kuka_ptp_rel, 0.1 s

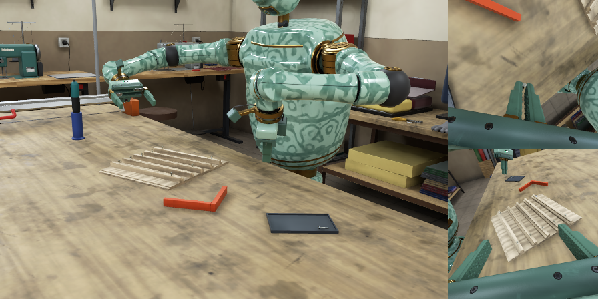R joints 94 68 -91 85 -48 83 -117, 527 -274 167, 0 92 -40, 100 0 0, 110. L joints 89 67 -76 102 -111 116 -48, 448 318 113, -27 -30 -92, -64 -65 40, 6. Torso joints 215. Base. Camera 1206 1175 439, -57 -78 -26, -81 58 2

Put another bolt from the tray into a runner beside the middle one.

L: PTP_REL {A1 -1.38, A2 -1.40, A3 1.54, A4 1.88, A5 1.57, A6 -3.30, A7 1.75}
L: GRIP(0.4)
